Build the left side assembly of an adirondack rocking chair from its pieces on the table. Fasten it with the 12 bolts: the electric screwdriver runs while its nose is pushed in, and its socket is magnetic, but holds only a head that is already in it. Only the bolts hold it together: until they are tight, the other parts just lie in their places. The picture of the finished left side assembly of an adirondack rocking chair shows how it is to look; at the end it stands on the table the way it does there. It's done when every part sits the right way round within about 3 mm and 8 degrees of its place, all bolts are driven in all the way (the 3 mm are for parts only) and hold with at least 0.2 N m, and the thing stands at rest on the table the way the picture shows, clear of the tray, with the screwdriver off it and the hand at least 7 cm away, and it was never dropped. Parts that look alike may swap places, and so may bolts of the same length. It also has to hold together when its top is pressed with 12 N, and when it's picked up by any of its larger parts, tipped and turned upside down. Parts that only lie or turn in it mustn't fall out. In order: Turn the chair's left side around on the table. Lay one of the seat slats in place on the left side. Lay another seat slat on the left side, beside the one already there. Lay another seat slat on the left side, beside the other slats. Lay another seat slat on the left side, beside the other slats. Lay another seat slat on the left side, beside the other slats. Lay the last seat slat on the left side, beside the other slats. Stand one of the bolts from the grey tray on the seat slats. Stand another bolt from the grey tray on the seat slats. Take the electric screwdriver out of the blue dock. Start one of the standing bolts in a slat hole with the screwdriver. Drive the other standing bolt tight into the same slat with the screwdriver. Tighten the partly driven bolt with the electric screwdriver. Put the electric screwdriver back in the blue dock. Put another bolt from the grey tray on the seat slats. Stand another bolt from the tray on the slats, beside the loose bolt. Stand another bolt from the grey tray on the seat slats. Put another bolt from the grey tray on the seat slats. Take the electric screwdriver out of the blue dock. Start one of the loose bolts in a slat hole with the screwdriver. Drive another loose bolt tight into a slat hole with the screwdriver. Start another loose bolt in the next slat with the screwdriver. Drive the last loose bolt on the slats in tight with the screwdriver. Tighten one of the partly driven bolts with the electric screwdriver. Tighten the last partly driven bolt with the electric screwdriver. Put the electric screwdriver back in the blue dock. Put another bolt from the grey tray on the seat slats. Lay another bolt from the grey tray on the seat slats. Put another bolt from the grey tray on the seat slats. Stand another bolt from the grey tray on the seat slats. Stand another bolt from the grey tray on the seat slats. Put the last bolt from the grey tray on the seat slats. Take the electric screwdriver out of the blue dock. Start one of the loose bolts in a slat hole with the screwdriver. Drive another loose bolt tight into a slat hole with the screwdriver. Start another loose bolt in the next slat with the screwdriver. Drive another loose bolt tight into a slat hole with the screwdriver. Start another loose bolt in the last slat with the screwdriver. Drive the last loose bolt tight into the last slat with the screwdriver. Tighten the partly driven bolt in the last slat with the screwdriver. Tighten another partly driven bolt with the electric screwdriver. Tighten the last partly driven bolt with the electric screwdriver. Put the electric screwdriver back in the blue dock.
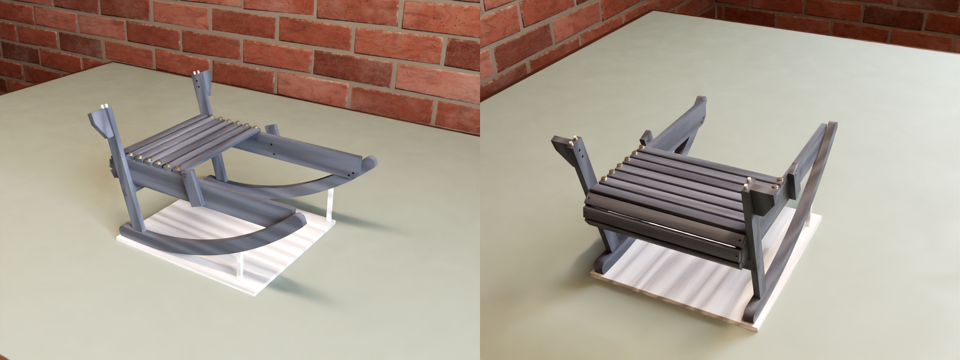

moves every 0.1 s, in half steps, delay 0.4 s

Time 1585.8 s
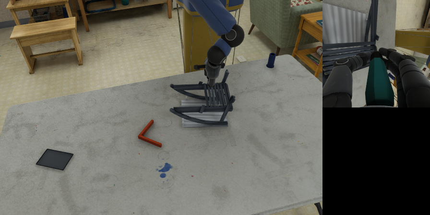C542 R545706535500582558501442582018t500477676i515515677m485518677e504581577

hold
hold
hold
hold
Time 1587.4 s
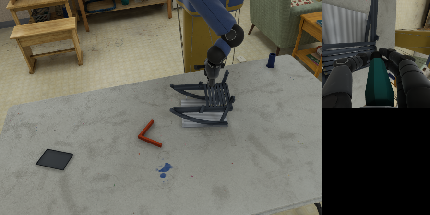C542 R545706535500582558501442582018t500477676i515515677m485518677e504581577

hold
hold
hold
hold
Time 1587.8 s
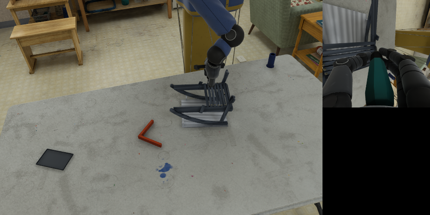C542 R545706535500582558501442582018t500477676i515515677m485518677e504581577

hold
hold
hold
hold
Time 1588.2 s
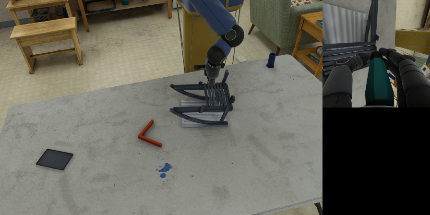C542 R545706535500582558501442582018t500477676i515515677m485518677e504581577

hold
hold
hold
hold
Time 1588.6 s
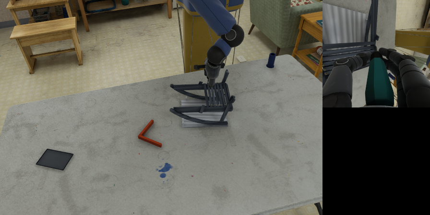C542 R545706535500582558501442582018t500477676i515515677m485518677e504581577

hold
hold
hold
hold
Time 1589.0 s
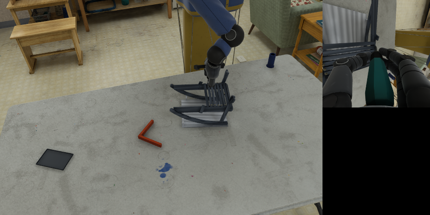C542 R545706535500582558501442582018t500477676i515515677m485518677e504581577

hold
hold
hold
hold
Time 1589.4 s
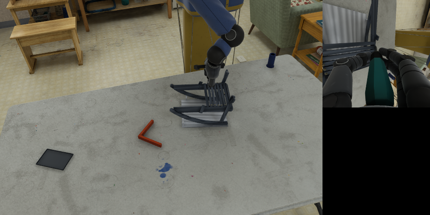C542 R545706535500582558501442582018t500477676i515515677m485518677e504581577

hold
hold
hold
hold
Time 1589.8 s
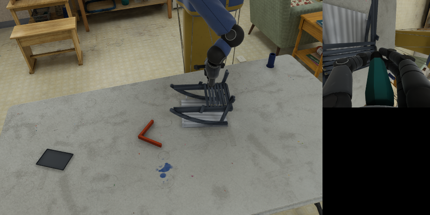C542 R545706535500582558501442582018t500477676i515515677m485518677e504581577

hold
hold
R502494504
R500490503e521496501
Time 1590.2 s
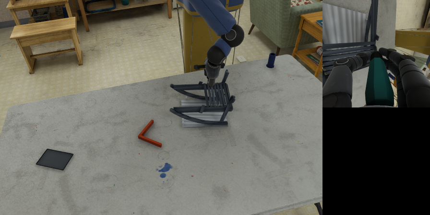C542 R545706535500582558501442582018t500477676i515515677m485518677e504581577

R504486501497500500500
R508482500494500500500
R513482498489500500500
R518478495483500500500
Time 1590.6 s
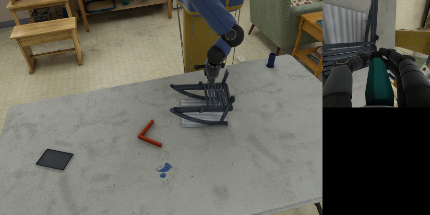C542 R545705535500582558501442582018t500477676i515515677m485518677e504581577

R525474494476502499500
R532474492470502499500
R537476490466500498500
R541474489463500498500
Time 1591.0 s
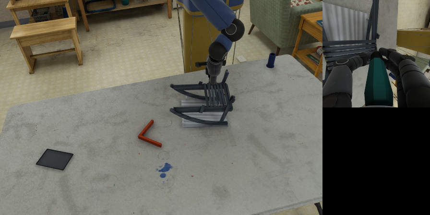C542 R547703534500585553501447585018t500477676i515515677m485518677e501577578

R539474490463500498500e464476515
R537478493466500498500m500485495
R535480495472502498500
R528484496476502499500e482502502
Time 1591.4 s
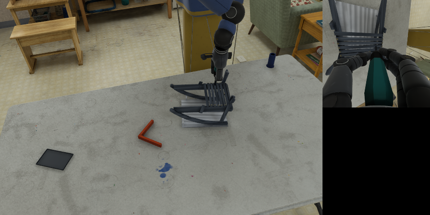C542 R553698530500595532501468595018t500477676i515515677m485518677e490572582

R520488497482500499500t500521491m500484494
R510492498489500497500
R507492501
R503492503497500500500
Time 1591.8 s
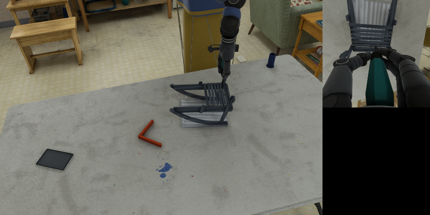C542 R561695527500600510502490600018t500477676i515515677m485519677e483567585

hold
hold
hold
hold
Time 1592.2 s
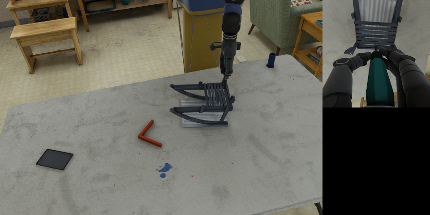C542 R563694526501600503502497600018t500477676i515515677m485519677e481567586

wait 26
R503500503
R500504503
R500512503
R500518503
R500520503
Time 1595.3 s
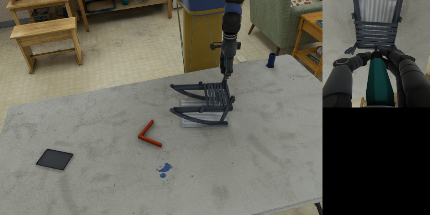C542 R563694526501600502502498600018t500477676i515515677m485519677e481567586

R500516503
R501510501
R501504501
R503502503
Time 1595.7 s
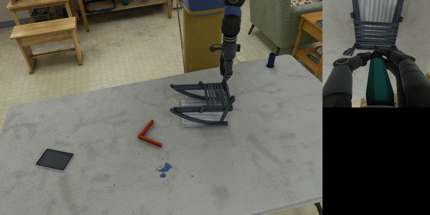C542 R563697527501600502502498600018t500477676i515515677m485519677e481569585

R502502504
R500504503
R501506501e498526493
R501506501e494534492
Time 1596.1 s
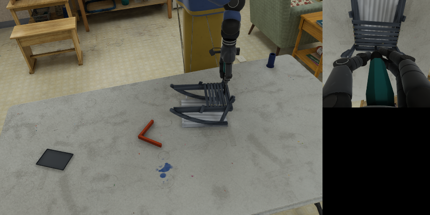C542 R563701526501600502502498600018t500477676i515515677m485519677e481571584

R500506503
Re496522493
hold
hold
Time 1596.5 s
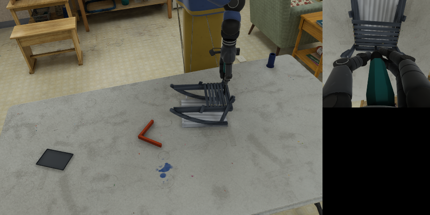C542 R563701526501600502502498600017t500477676i515515677m485519677e480572584

hold
hold
hold
hold
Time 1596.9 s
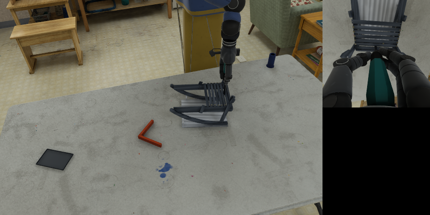C542 R563702526501600502502498600017t500477676i515515677m485519677e479576583

hold
hold
hold
hold
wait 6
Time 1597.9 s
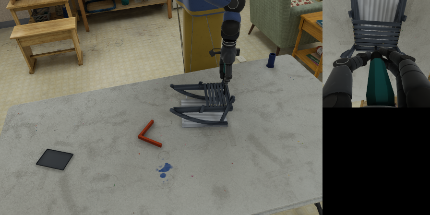C542 R563702526501600502502498600017t500477676i515515677m485519677e479576583

R502498504
R502494504
R500490506
R500484506
R502476504
R502474504
R499474499
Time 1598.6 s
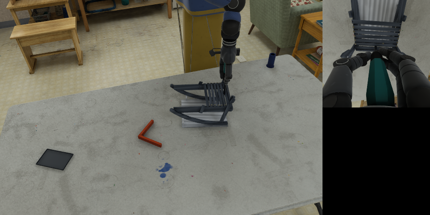C542 R563701526501600502502498600017t500477676i515515677m485519677e479576583

R496474493
R487478485
R475482477
R461486463
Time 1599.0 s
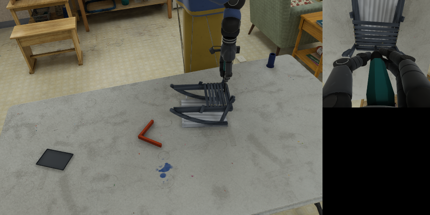C542 R563698527501600502502498600017t500477676i515515677m485519677e478574584

R451488453e496502502
R445492448
R446494446
R452494452
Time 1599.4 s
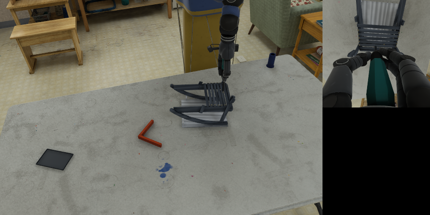C542 R559694523501600502502498600017t500477676i515515677m485519677e477572585

R462496461
R474494475
R484494485
R493494493
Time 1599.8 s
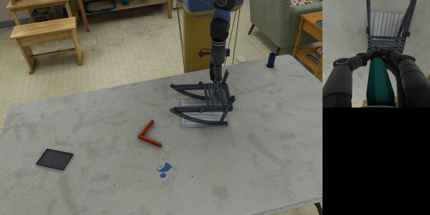C542 R549693513501600502502498600017t500477676i515515677m485519677e475573585

hold
hold
hold
Rm500483493
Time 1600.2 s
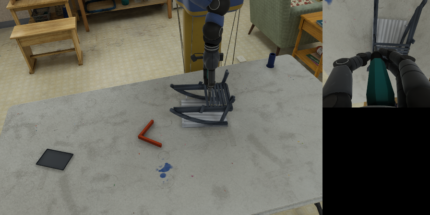C542 R540693505501600502502498600017t500477676i515515677m485519677e475574585

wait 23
R500496503
R500500503
R500504503e511506494
R502510504
R502512504
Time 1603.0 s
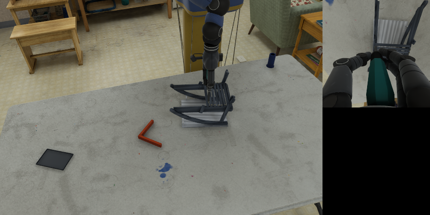C542 R540693504501600502502498600017t500477676i515515677m485519677e475574585

R502510504
R500504503
R500500503
R500500503
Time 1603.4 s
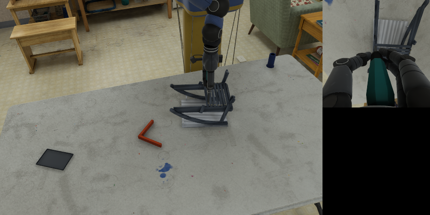C542 R540695504501600502502498600017t500477676i515515677m485519677e475574585

hold
R502500504
hold
hold
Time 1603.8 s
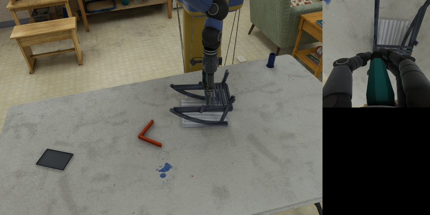C542 R540698504501600502502498600017t500477676i515515677m485519677e475576584

hold
hold
hold
hold
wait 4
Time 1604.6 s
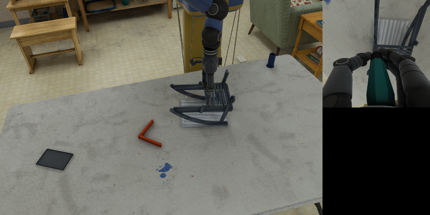C542 R540698505501600502502498600017t500477676i515515677m485519677e475576584

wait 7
R501498501
R501494501
R500494503
hold
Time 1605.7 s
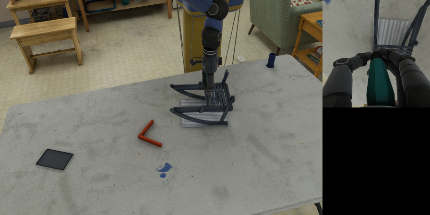C542 R540698504501600502502498600017t500477676i515515677m485519677e475576584

hold
hold
R501496501
R501498501
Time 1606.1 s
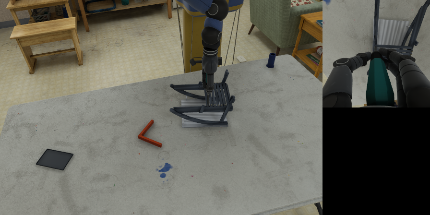C542 R540698504501600502502498600017t500477676i515515677m485519677e475576584

hold
R502498504
hold
hold
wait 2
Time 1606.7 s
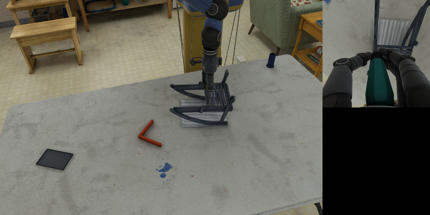C542 R540698504501600502502498600017t500477676i515515677m485519677e475576584

hold
hold
hold
hold
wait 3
